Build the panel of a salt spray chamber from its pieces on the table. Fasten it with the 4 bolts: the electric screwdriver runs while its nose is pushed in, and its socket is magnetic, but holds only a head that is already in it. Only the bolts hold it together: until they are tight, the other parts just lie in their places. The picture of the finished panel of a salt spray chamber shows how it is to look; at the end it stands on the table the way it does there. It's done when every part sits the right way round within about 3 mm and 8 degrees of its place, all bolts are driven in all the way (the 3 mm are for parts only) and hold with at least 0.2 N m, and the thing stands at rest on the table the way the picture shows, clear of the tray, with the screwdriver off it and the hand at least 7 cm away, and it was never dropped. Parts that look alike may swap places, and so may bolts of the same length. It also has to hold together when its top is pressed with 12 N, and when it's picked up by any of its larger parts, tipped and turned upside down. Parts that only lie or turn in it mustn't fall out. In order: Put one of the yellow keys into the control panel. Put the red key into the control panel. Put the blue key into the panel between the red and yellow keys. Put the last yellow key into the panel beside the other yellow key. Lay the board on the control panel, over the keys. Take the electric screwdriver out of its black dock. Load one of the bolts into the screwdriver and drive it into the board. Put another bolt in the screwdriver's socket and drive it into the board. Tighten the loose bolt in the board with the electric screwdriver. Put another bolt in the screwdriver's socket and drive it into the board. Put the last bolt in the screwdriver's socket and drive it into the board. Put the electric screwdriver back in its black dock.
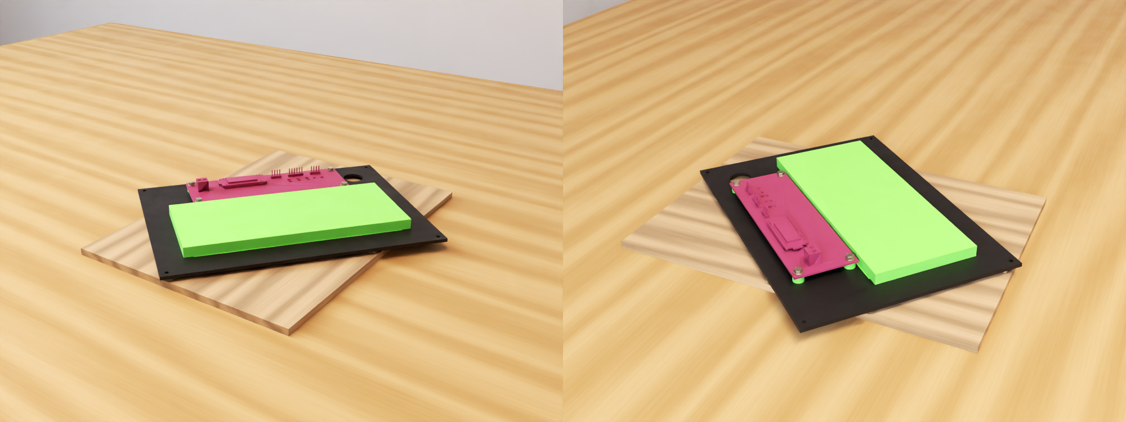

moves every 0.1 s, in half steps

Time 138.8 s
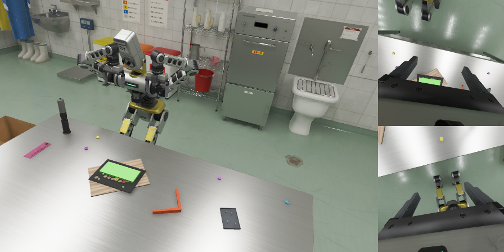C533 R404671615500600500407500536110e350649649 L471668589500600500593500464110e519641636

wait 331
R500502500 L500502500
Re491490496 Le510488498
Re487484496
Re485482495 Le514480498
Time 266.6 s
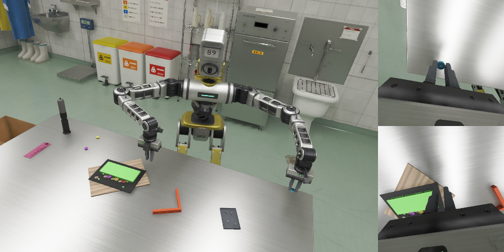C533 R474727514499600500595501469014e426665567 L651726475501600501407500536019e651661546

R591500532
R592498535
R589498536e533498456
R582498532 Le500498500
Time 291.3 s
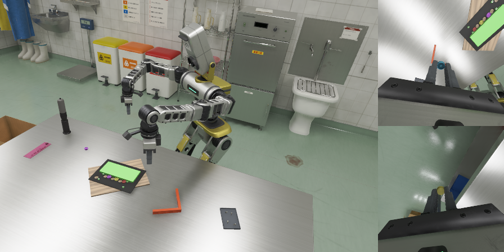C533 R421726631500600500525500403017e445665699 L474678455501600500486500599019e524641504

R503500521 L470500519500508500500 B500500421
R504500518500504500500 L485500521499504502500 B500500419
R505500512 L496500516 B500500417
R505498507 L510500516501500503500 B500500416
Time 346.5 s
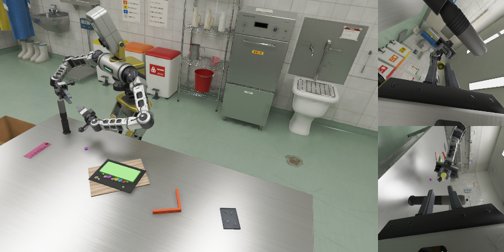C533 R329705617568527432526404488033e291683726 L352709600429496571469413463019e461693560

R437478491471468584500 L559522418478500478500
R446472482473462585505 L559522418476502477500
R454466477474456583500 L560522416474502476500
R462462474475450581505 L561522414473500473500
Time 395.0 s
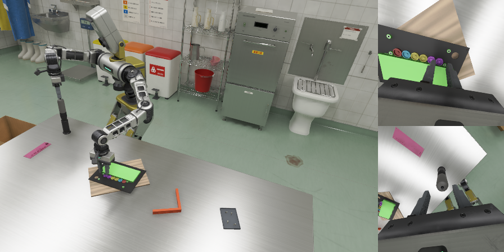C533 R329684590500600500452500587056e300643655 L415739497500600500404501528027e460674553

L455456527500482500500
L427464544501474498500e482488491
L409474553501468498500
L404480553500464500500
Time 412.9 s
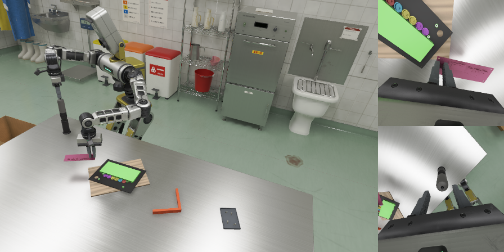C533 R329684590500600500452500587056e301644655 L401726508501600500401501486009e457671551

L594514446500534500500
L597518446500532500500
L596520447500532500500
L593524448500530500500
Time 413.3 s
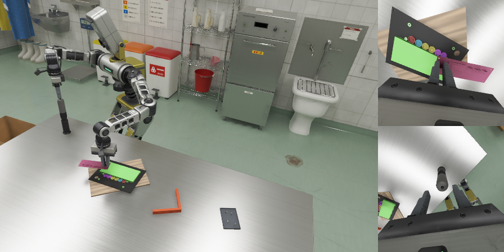C533 R329684590500600500452500587056e301644655 L422730496501600500400501509009e464671553

L590530449500528500500
L585536451500526500500
L576538455498522499500
L561536463497518501500
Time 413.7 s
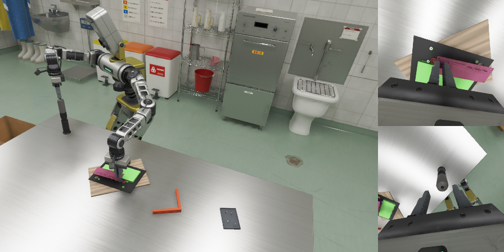C533 R329684590500600500452500587056e301644655 L439737486500600500404500526009e463672553

L539528475498512499500
L521518486500506500500
L508508493
L503502499
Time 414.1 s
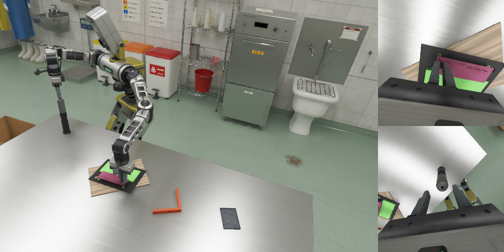C533 R329684590500600500452500587056e301644655 L443741484500600500405500530009e460674552

hold
hold
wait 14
L498502499497502501500
L498508499495502502500
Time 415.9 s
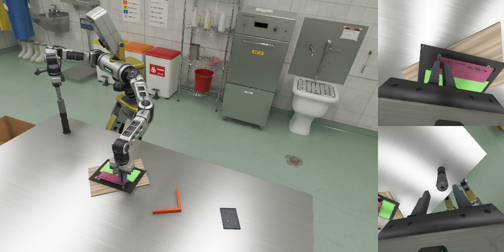C533 R329684590500600500452500587056e301644655 L443741484500600499405500531009e461674553

L498512499495500502500
L499512497
L501508498497500501500
L501508498
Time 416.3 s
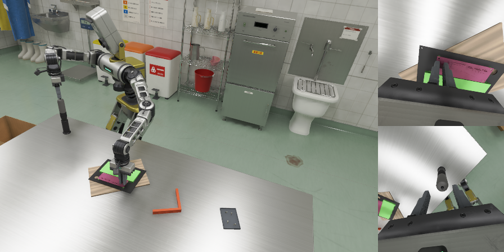C533 R329684590500600500452500587056e301644655 L443743483499600496405500531009e462675553

L501506498
hold
hold
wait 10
L499502502
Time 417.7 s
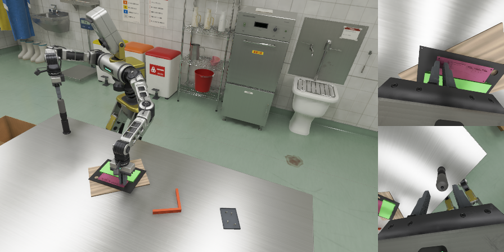C533 R329684591500600500452500587056e301644655 L443743483499600497405500531009e462675553

hold
hold
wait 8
L500502500500500500514
L500502500500500500506
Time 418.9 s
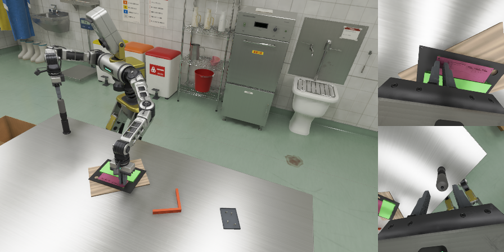C533 R329684591500600500452500587056e301644655 L443743483499600497405500531020e462675553

hold
hold
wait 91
R500502500
R499510502
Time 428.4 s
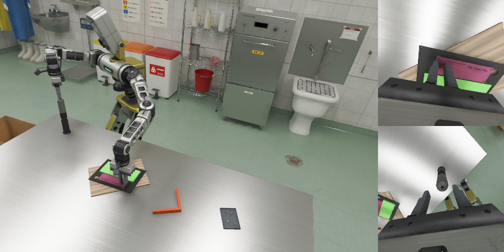C533 R329684590500600500452500587056e301644655 L443744483499600496405500531015e462675553

R498520504
R496538503
R496554503
R499566502
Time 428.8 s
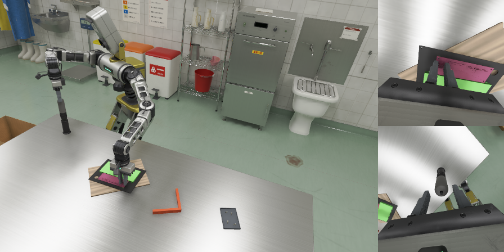C533 R328692591500600500452500587056e299648656 L443744483499600497405500531015e462675553

R502568501
R502560501
R500546500
R498534499
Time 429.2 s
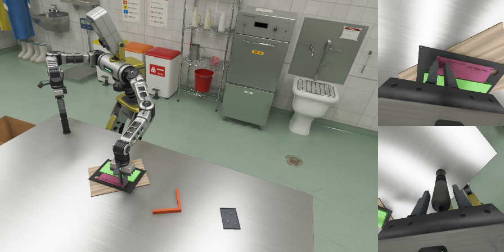C533 R328704591500600500452500588056e298654656 L443744483499600497405500531015e462675553

R500526500
R500514500
hold
hold
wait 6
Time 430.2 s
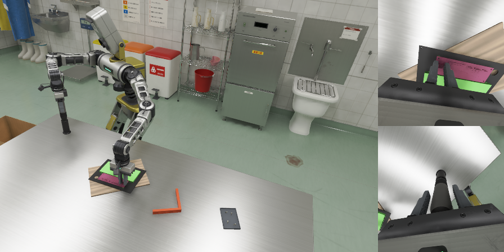C533 R328708591500600500452500587056e297656656 L443744483499600497405500531015e462675553

R500500500500500500486
hold
hold
hold
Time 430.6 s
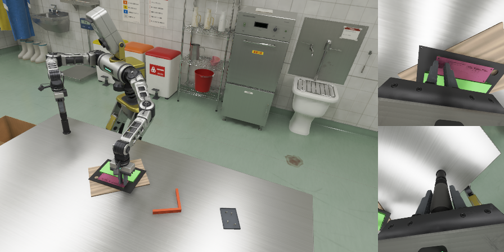C533 R328708591500600500452500587042e297656656 L443744483499600497405500531015e462675553

R500500500500500500494
hold
R500500500500500500490
R500500500500500500490
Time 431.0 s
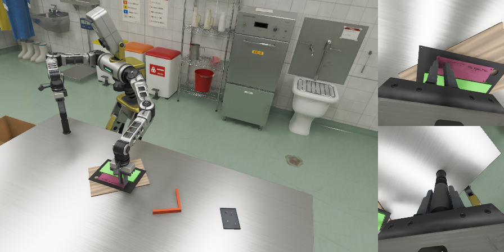C533 R328708591500600500452500587038e297656656 L443744483499600496405500531015e462675553

R500500500500500500490
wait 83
R500498500 L500498500
R499490502 L500490500
R501478503 L498478504
R501456503 L491462509
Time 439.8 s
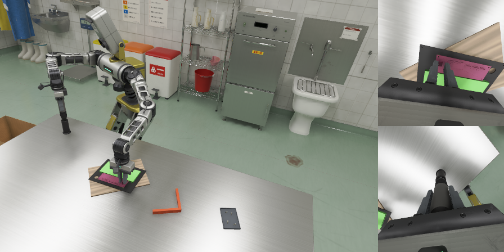C533 R328705592500600500452500587038e297655656 L443740484499600497405500531015e463674554

R500434500 L477454515
R501412498 L454456533
R503402499 L435464550
R502410501 L424474558
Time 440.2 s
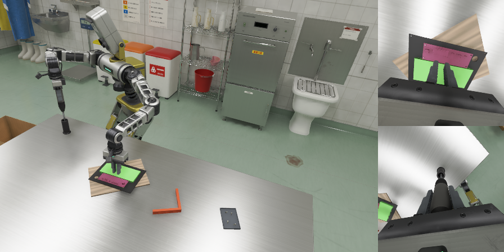C533 R329687591500600500451500587038e299647656 L432732492499600496405500531015e469670555

R501428503 L419482558503500499500
R501452503e508468502 L418486562
R502472501 L419486564
R500486500 L419490564502500501500
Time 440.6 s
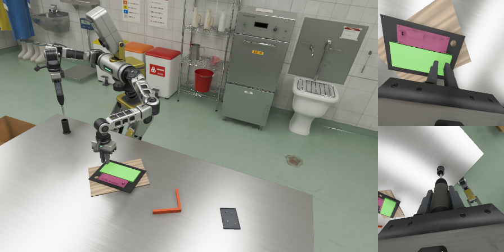C533 R329678592500600500452500587038e301640656 L415729505500600497405501531015e468670555

L415494562
L413496562e467504486
Re501494503 L415496562503500499500
L418496562
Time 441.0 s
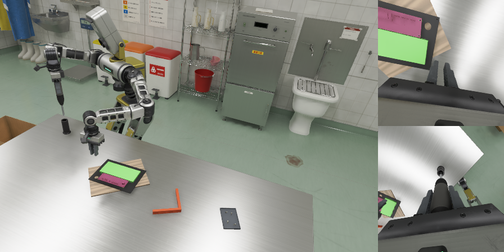C533 R329678592500600500452500587038e301640656 L396728518500600498405501531015e462671553

L420496561
L420498561502500501500
L420498561
L422496562
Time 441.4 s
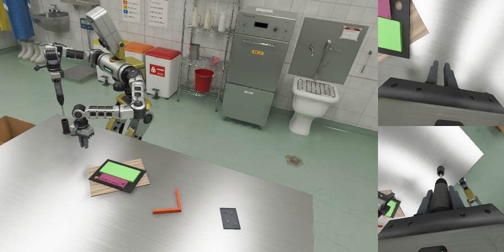C533 R329678592500600500452500587038e301639656 L379727531500600499405500531015e451674550

L424494563503500499500
L422496562
L424498558
L431500553
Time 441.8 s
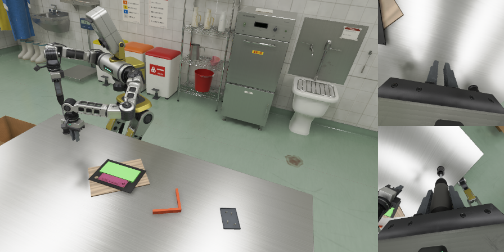C533 R329678592500600500452500587038e301640656 L363726544501600500405501531015e436677549

L444500546
L461498532
L478498518
L492498507
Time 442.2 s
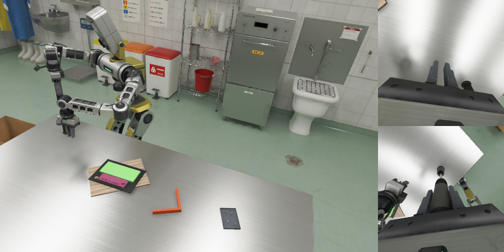C533 R329678592500600500452500587038e301640656 L356726550501600500405501531015e428678550

hold
hold
L500500500
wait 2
B500500499
R499498502 L496500503 B500500494
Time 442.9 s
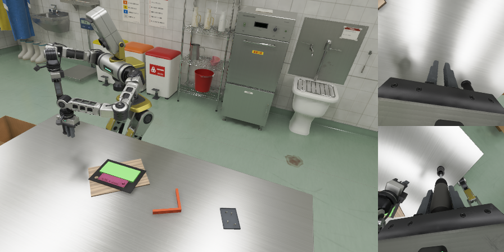C533 R328678592500600500452500588038e301640656 L355726550500600500405500531015e427678550

R494498508500502500500 L488500505500502500500 B500500486
R486498515500506500500 L478500509500506500500 B500500476
R480496521500508500500 L470498514500508500500 B500500468
R479496523500508500500 L469498518500508500500 B500500460
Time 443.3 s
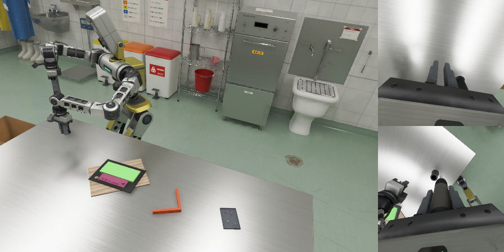C533 R320678601500600500463500593038e298640666 L342726557500600500409500542015e416678549

R482496522500508500500 L469500518500508500500 B500500452
R484498523501508498500 L471500517500508500500 B500500445
R486498524501506498500 L475500519500506500500 B500500439
R489496521500506500500 L478498518500506500500 B500500433
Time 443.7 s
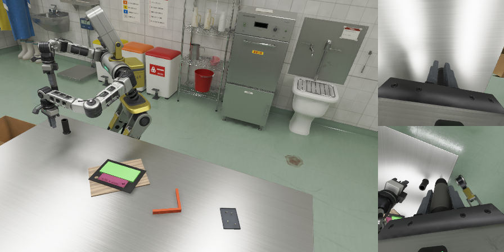C533 R307678622501600500484500599038e297640688 L318726574501600500421501561015e390678552

R490496520499506502500 L480498517499506502500 B500500428
R493496519500506500500 L485500517499506502500 B500500424
R494496517 L487500516 B500500421
R496496513500502500500 L489500513500504500500 B500500418
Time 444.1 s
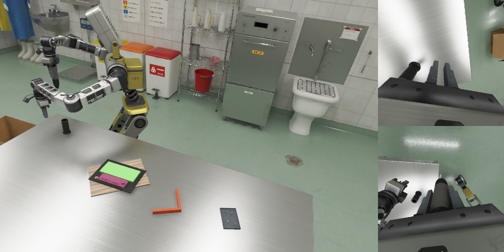C533 R298678650501600500510500599038e303641716 L296726600500600500439500579015e361678561

R499498511500502500500 L492500512 B500500417
R501498507500502500500 L497500510500502500500 B500500416
R500496504500502500500 L500498504 B500500416
B500500417
